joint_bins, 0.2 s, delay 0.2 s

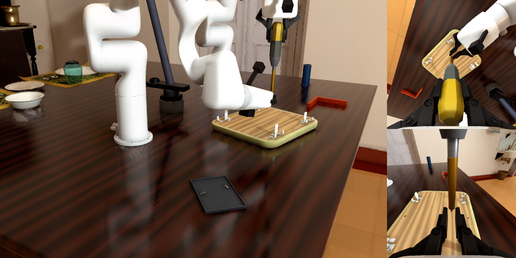R joints 125 -14 -123 151 96 61 -160, 433 -115 134, 25 94 -24, 97 -26 1, 14. L joints 37 19 14 77 -5 85 -8, 439 -90 332, 1 -1 -100, -86 -52 0, 31. Camera 766 -1201 454, -45 82 -35, 88 48 0

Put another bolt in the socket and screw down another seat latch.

119 136 127 131 120 137 132 40 127 126 128 128 129 130 126 0
